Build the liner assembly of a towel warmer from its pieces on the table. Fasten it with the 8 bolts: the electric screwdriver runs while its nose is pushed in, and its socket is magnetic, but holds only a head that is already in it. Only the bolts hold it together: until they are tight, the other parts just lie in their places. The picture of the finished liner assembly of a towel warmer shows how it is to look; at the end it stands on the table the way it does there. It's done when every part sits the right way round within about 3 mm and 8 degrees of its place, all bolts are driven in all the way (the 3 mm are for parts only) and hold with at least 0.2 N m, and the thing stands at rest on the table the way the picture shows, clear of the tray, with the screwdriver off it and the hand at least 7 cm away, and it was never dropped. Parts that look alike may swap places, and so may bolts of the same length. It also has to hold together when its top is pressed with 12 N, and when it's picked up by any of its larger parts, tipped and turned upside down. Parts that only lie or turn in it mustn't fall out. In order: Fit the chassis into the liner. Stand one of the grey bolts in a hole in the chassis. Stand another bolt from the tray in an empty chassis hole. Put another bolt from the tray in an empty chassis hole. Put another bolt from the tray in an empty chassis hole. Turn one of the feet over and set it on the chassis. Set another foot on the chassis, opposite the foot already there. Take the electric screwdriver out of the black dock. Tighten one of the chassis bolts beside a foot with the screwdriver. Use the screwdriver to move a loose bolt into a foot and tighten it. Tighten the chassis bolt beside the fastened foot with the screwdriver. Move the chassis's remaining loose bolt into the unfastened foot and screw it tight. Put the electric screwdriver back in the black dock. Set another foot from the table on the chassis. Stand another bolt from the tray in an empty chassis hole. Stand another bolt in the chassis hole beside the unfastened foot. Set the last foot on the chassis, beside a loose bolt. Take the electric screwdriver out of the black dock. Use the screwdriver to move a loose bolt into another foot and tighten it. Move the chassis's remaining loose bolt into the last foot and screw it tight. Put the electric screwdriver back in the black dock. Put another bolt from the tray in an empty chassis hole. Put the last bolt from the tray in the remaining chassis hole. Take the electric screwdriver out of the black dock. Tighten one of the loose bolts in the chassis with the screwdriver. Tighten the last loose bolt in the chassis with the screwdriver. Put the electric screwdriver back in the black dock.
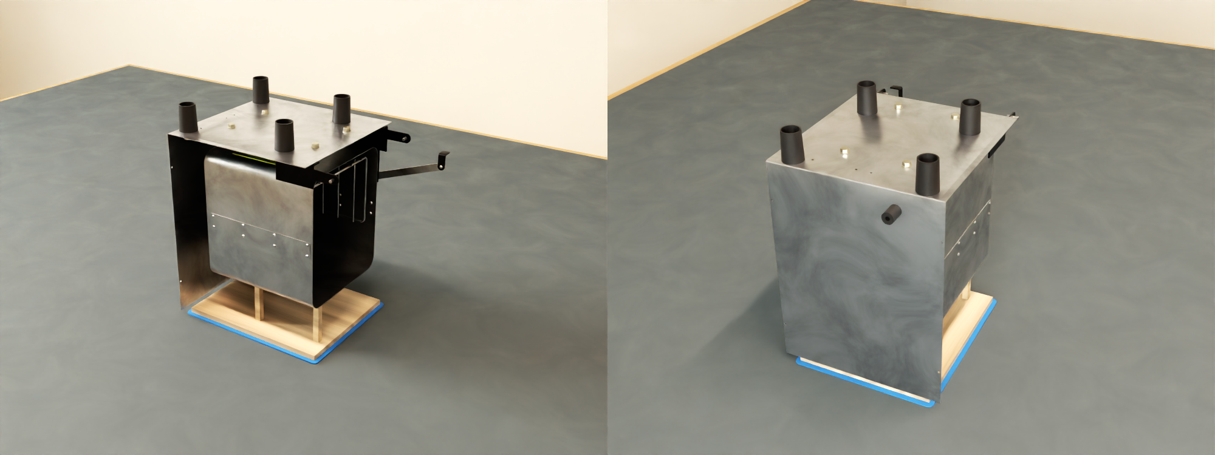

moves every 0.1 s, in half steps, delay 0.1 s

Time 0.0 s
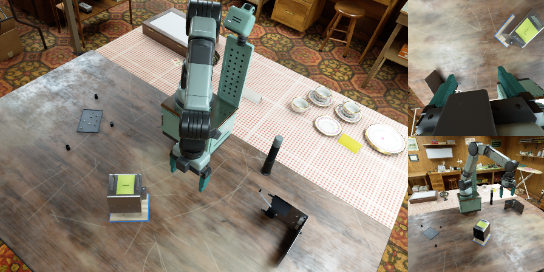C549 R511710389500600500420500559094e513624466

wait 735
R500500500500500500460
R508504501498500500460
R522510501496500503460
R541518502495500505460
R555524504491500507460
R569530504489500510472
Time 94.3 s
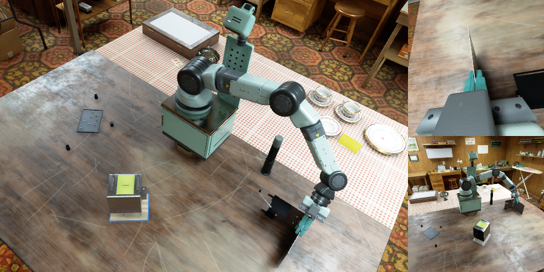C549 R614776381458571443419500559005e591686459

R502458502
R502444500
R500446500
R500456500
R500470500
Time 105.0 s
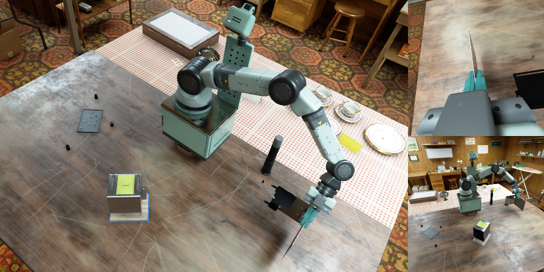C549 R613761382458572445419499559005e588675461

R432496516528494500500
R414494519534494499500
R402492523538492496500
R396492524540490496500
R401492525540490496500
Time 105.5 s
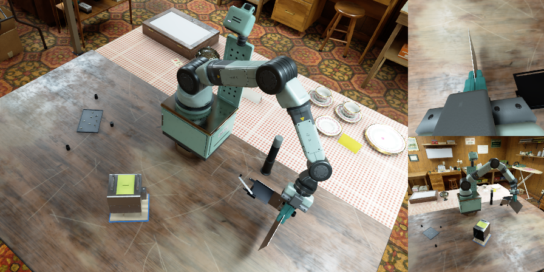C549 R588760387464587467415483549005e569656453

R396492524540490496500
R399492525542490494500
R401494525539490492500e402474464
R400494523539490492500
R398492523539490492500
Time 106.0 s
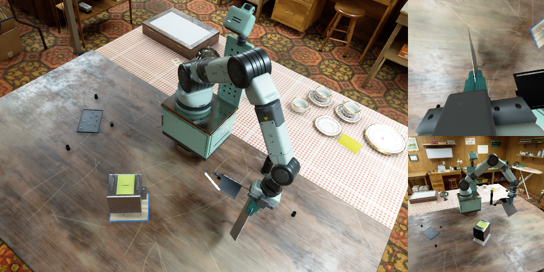C549 R560758393471596497409473532005e543647443

R400490523539490490500
R394490524539488490500
R399490525537488488500
R398490523537490488500
R400490523536490486500
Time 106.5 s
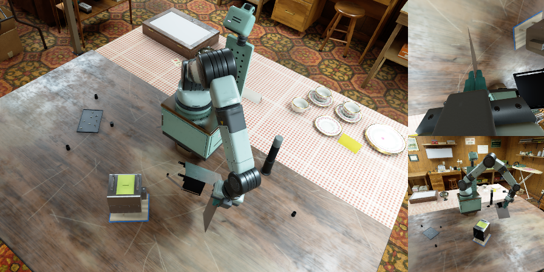C549 R535756398479595525404475514005e525646439

R398488523536490486500
R400486523536490486500
R398486523536490484500
R398486521536490482500
R400488521534492483500
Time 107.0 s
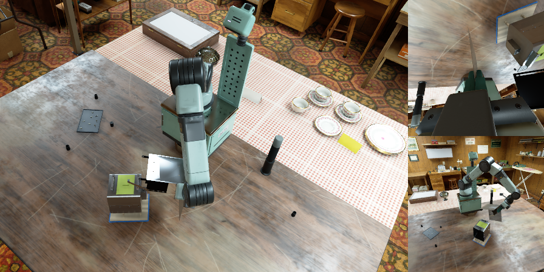C549 R507753404488584554401487498005e505651434

R406490520532492485500
R419502514523494490500
R430516506513498494500
R446528502508498497500
R461534498
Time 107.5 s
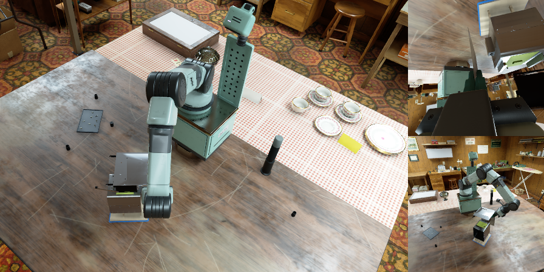C549 R485754407494571570400500491005e491661431

R473534498
R484532498
R492530499
R496530499
R496530499e491522493
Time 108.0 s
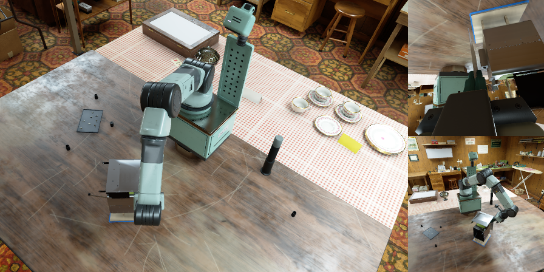C549 R479763407493571570400500491005e487668428

R498528500
R498522500
R498514500
R498506500
R498500498500500502500
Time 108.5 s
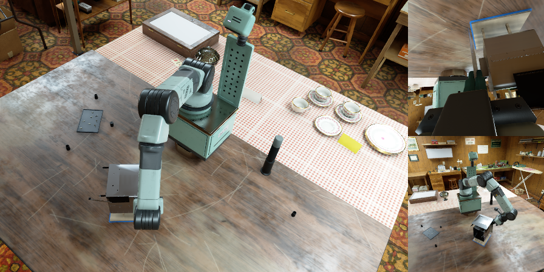C549 R479770407493571570400500491005e486673426

hold
R500498500
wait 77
R500500500
R496504499
R493510497500502502500
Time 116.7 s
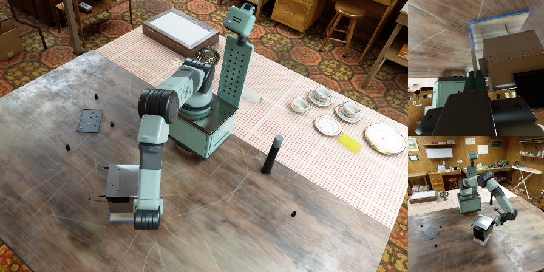C549 R479770407493571570400500491005e486674426

R494510499
R496508499
R498506500
R500506500
hold
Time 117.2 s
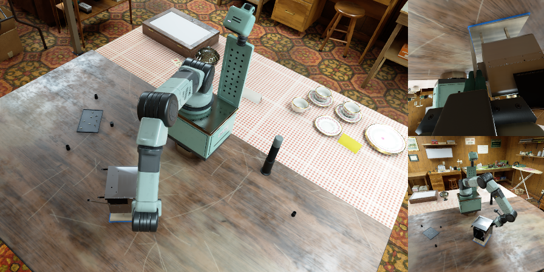C549 R477773406493571570400499492005e485676425

R500500500
R500500500
hold
hold
hold
hold
hold
hold
hold
hold
hold
hold
hold
hold
hold
hold
hold
hold
hold
hold
hold
hold
hold
R500500500
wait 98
R500500500500500500514
R500500500500500500511
hold
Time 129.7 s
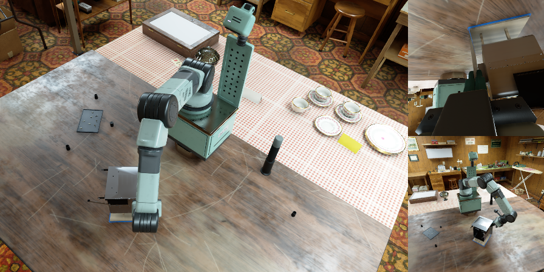C549 R477773406493571570400499492005e485676425

hold
hold
hold
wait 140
R501494492
R501484482
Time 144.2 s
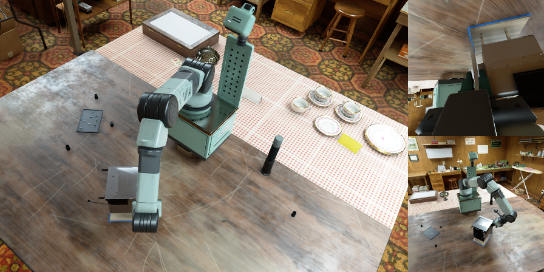C549 R477773406493571570400499492016e486676425

R502472471
R503462463500500500506
R502458459
R502458459
R501456465
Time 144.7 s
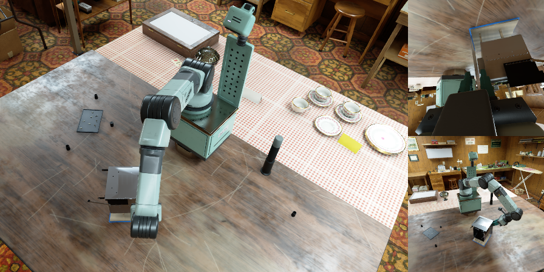C549 R478764397493571570400499492022e488677424

R498454472498502500500
R490448489496504501500
R483438507494506501500
R474426518492510501500
R469416525490512501500
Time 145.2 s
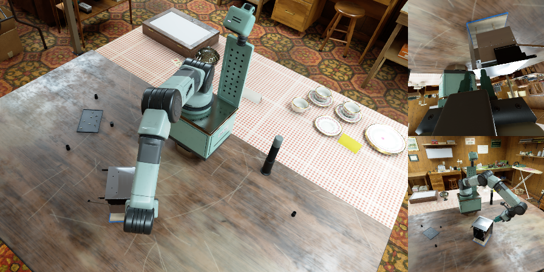C549 R476749394496574568400498495022e488672426

R463418534488514502500
R454424545488518504500
R448444556489522506500
R441462566487524506500
R436480572487526506500
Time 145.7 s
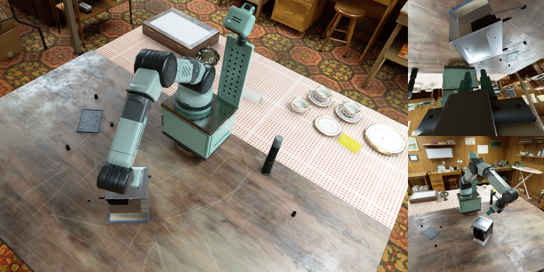C549 R463730406504581559401495513022e482651441

R436492574489528506500
R439500576489528506500
R437502576489528506500
R435502579491528505500
R437502580491528505500
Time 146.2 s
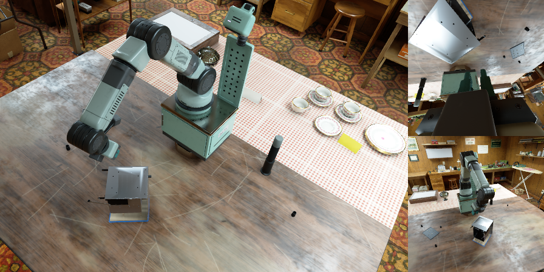C549 R445729426513587547408493539022e476639458

R443500579491528505500
R442500584493528505500
R445500581493528505500e481486551
R446500585493528507500
R447500589493528507500
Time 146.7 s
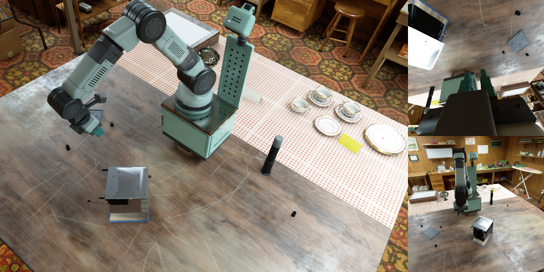C549 R429729448520592535422493563022e471634472

R450502586493528507500
R453500590493528509500
R453500592493528509500
R455500592495528509500
R458500595495528509500
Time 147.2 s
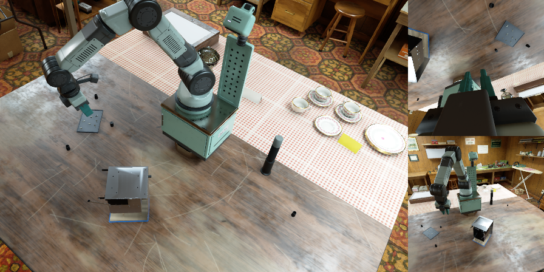C549 R415729473521595523442493581022e468631484

R459504593493526509500
R459512593494528511500
R463524591494528511500
R465534590493526509500
R468546584493524509500
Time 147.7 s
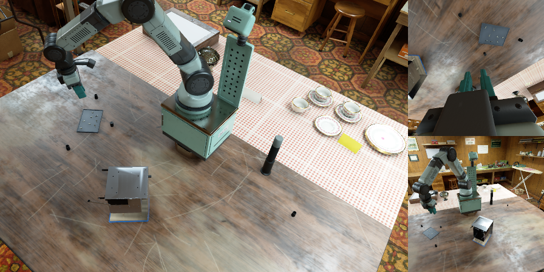C549 R404733498517598512466494594022e464631495

R470560579496524511500
R474570569496520511500
R479580562496518511500
R483586551496516511500
R486592543496514513500
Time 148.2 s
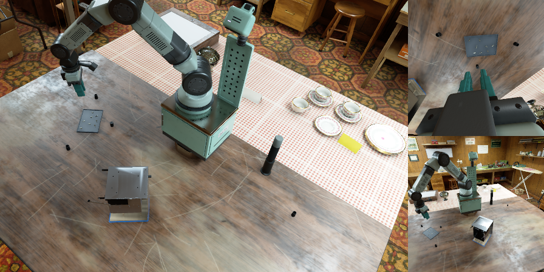C549 R397751517510599504486497599022e453639504

R489590534496510511500
R492580526497508509500
R495566521499506508500
R498550514499504506500
R498534510499504504500
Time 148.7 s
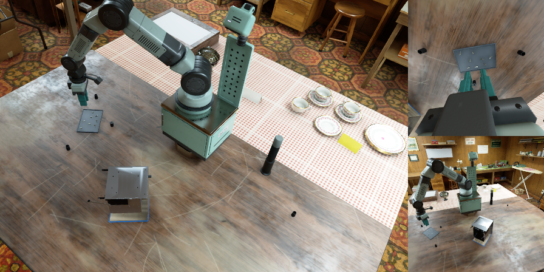C549 R394773525502600501494499600022e443650512

R497518505
R498508500
hold
hold
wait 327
R500508500500496502500
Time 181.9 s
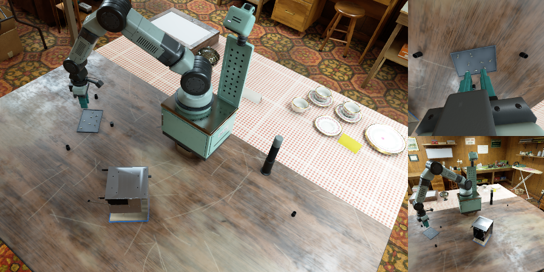C549 R394777526501600500496500600022e441653514

R498518500500492502500
R498534498500488500500
R495546495500484500500
R497552492500480500500
R497552492500480500500
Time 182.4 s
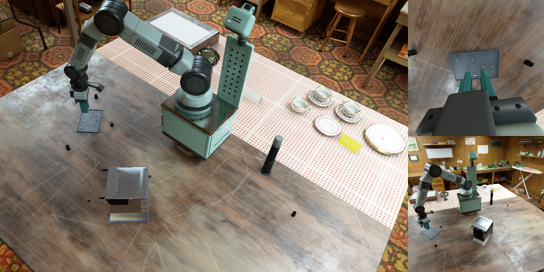C549 R393785525500600500485500599022e438657515

R497544494500484500500
R495534495500488500500
R497522496500492500500
R500514498500494500500
hold
